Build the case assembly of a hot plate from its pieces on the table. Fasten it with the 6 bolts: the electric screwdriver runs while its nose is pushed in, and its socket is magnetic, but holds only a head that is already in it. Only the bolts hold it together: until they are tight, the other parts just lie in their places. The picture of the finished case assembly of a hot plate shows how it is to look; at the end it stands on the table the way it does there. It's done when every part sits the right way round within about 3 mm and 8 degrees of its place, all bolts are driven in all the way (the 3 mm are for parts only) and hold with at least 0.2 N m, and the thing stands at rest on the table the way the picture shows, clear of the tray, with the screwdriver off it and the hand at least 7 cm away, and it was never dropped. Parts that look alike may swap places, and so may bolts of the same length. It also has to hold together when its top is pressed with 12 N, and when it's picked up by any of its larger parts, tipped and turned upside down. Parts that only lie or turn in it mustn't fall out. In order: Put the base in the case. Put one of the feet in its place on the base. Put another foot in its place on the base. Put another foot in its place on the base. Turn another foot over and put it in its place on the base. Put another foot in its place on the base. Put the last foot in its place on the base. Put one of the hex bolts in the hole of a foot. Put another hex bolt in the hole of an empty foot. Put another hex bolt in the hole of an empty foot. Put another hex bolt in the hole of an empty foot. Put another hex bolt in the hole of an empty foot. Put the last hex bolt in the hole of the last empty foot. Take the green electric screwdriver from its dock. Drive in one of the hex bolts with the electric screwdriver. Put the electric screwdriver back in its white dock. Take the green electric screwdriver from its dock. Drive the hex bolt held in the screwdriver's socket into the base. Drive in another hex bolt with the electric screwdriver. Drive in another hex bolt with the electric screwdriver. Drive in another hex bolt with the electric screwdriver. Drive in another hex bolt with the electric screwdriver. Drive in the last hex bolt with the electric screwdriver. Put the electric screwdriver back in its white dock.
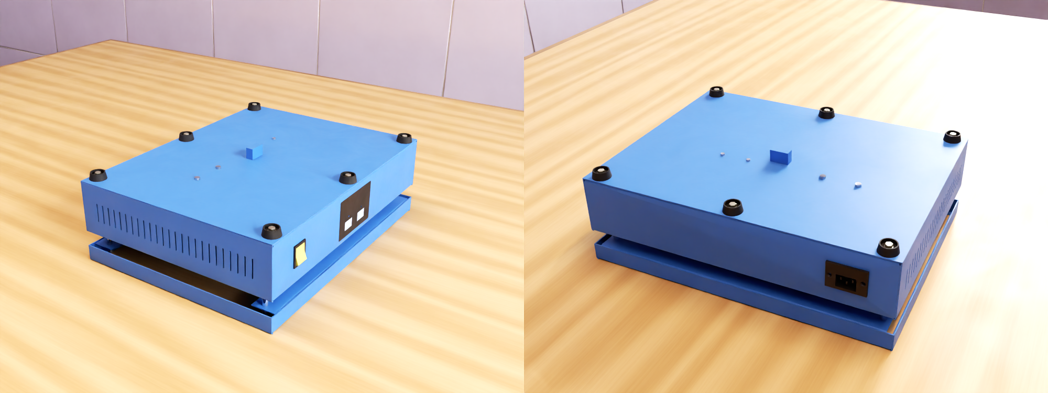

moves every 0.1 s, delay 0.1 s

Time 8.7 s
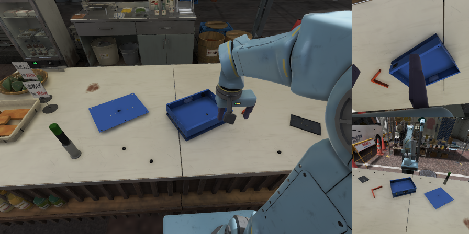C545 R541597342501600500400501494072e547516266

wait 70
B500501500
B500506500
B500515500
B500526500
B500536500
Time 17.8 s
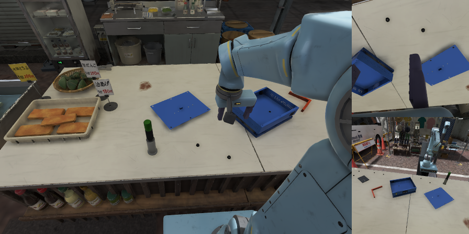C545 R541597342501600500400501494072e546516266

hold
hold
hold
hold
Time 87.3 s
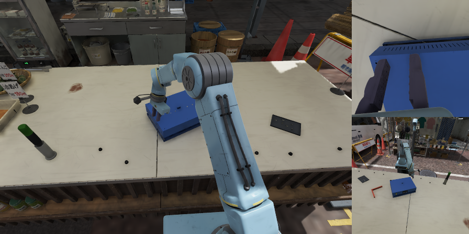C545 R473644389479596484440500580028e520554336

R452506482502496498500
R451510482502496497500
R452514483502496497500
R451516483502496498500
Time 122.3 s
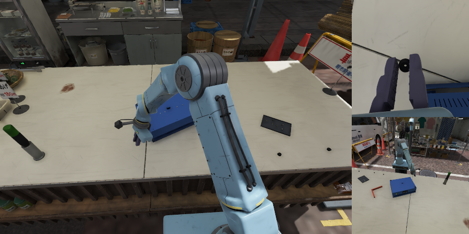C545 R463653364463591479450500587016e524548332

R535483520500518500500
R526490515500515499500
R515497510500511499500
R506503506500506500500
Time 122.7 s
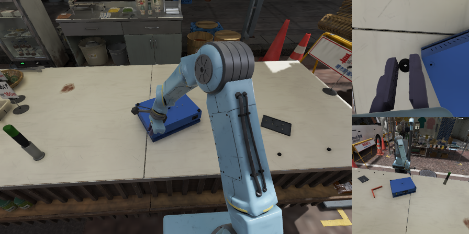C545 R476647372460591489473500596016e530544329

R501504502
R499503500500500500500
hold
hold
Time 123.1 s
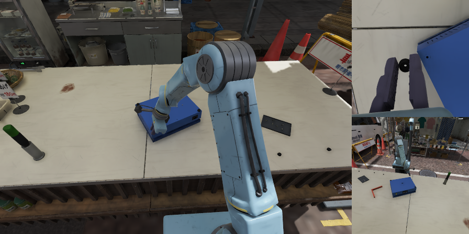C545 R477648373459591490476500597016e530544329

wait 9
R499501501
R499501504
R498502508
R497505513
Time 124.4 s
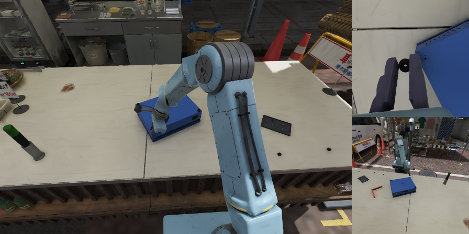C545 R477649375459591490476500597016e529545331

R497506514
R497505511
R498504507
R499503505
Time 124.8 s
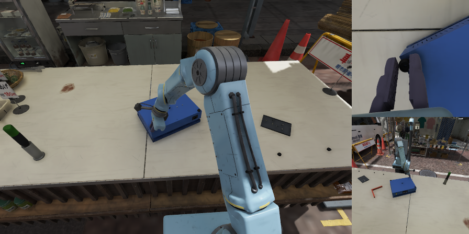C545 R475651379459591490476500597016e528549334

R500502503
hold
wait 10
R501499499
hold
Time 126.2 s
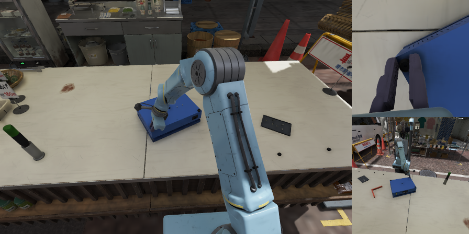C545 R475652380459591490476500597016e528549334

hold
hold
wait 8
R500501500
R500503500
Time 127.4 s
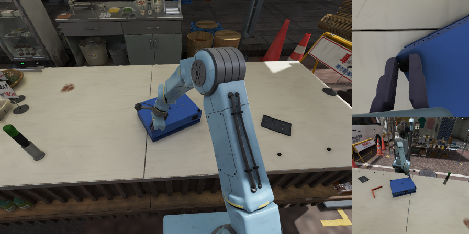C545 R476652380459591490476500597016e528549334

R500504500e504505502
R500504500
R500500500e498499500
hold
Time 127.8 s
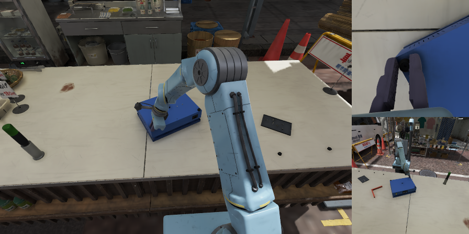C545 R476652380459591490476500597016e529549334

hold
hold
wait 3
R500500500500500500514
R500500500500500500508
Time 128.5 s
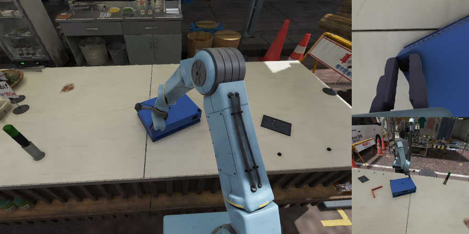C545 R476652380459591490476500597016e528550334

hold
hold
hold
R500499501
R499499502
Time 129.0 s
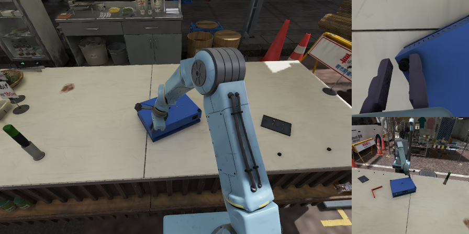C545 R476652380459591490476500597024e528550334

R499499502
hold
hold
hold
hold
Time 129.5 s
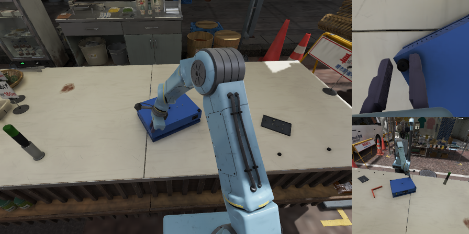C545 R475652380459591490476500597024e528550335

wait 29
R500500500500500500504
R500498500
R501495501
R508493500500501500500
R518493499500503499500
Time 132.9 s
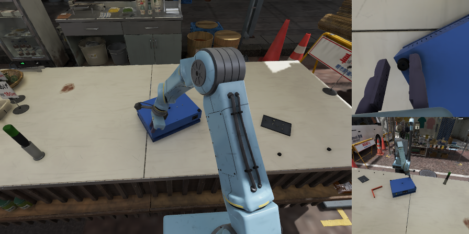C545 R476650381459591490476500597028e529548334

R530496498500505499500
R541500496500507498500
R549503496500508498500
R551503496501508498500
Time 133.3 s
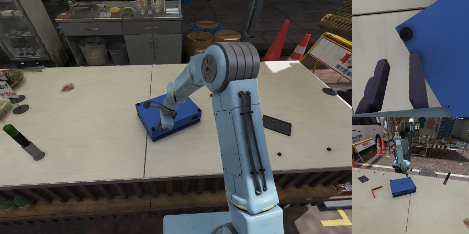C545 R491649379461592494485500599028e537544330

R551503496500508498500
R551503495500508498500
R551504496500508498500
R553504497500508498500
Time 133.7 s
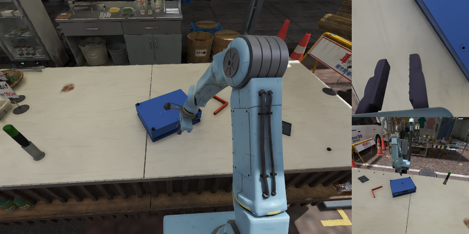C545 R513651377463593499497500600028e548540327

R551503498500508498500
R550502497500508498500
R549502496499508497500
R549503497499508497500e523499495
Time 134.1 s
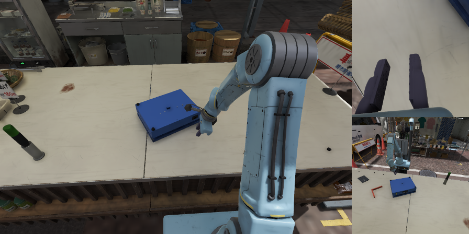C545 R535652376465594504509500600028e557538325

R550503497500508498500
R553502496500509498500
R552501495499509498500
R551501495499508498500
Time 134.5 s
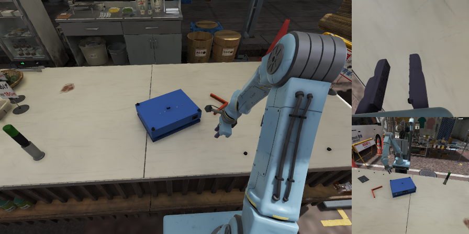C545 R557653374469595507522500598028e568538323

R552502496499508498500
R553502496499508498500
R552503497500508498500
R551503496500508498500
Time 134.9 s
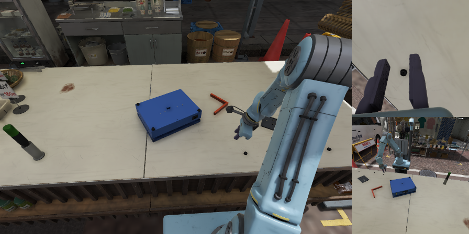C545 R580653372473596509533500594028e577540321

R550502497499508498500
R549502497499508498500
R548502497499509498500
R549502496499509498500
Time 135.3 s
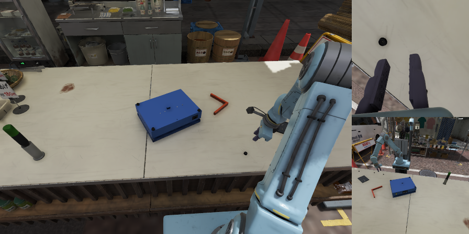C545 R602654371477597511545500589028e585544321

R550502497499508498500
R549502497499508498500
R550502496499508498500
R552503496499508498500
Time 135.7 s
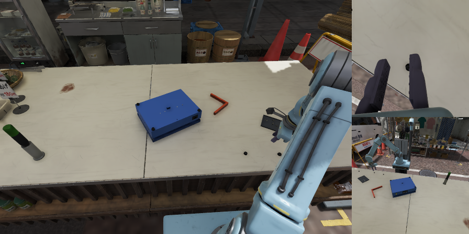C545 R623655369481597512556501583028e593549322

R554504496499508498500e526518500
R551505496499508498500
R551505496499509498500
R551505496499509498500
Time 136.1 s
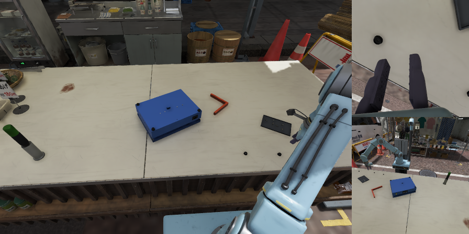C545 R646657367485598512566501575028e604558323

R550505495499508498500
R551506494499508498500
R551506496499508498500
R550506497498508499500
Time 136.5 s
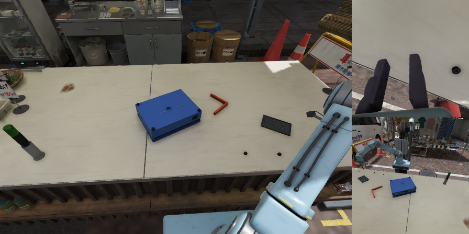C545 R668659365489599512575500566028e615570323

R550507497498508499500
R546509499499507498500
R535512499500506498500
R522515499500504499500
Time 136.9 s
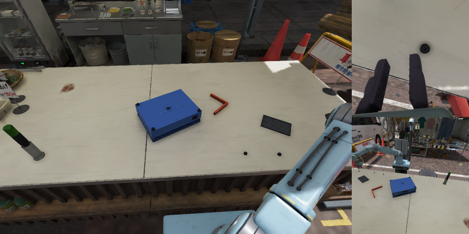C545 R689662364492599510582501557028e626589322

R511515499
R504511500
R501506500
hold
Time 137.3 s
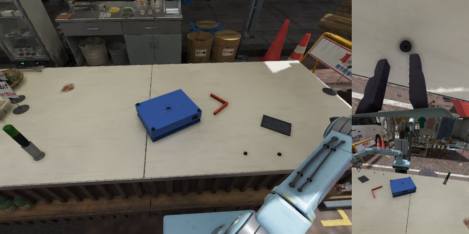C545 R693668363493599511583500555028e628595322

hold
hold
hold
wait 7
R500501500499500499496
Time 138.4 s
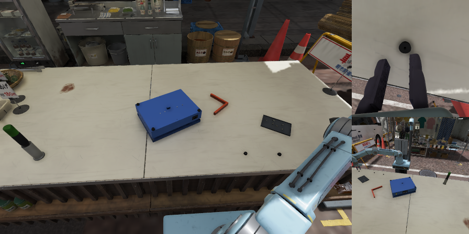C545 R693668363493599511583500555028e628595322

R500502501496500497500
R500503503492500495500
R500503503490500494506
R500503502490500493500
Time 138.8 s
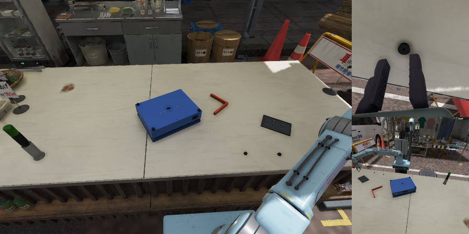C545 R693669364499600501583500555028e626597325

R499503501489500493500
R499504502489500493500
R500503502490500493500
R500502502490500493500
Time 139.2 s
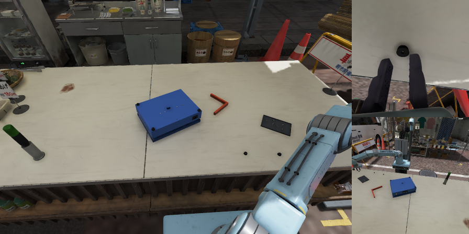C545 R693670365510598485583500555024e621600331

R499503502490500493500
R499504502490500494500
R499504502491500495500
R500505501
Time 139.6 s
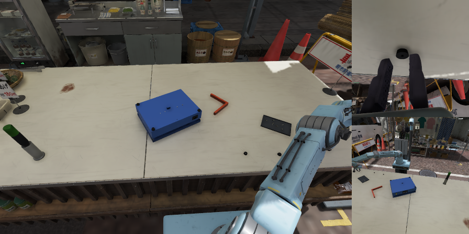C545 R693672366518594471583501555024e618606336

R500505500
R500505499500500499500
R500505500
R500504501
